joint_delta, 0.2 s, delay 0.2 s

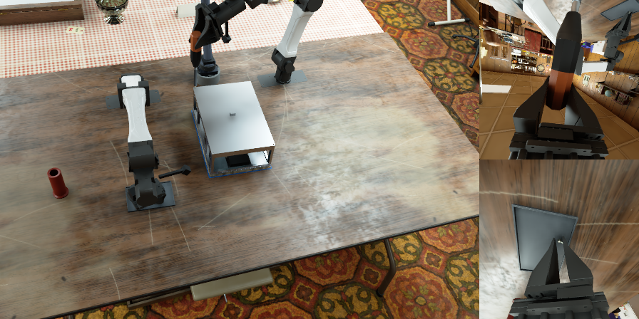R joints -4 58 42 80 89 67, 538 -291 777, -1 2 -100, 94 33 0, 13. L joints 75 -14 99 24 91 1, 173 -97 1079, 27 -90 -33, 96 29 0, 34. Camera 1401 -410 2071, -58 25 -78, 29 95 9

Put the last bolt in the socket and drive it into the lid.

L499498510492499500490
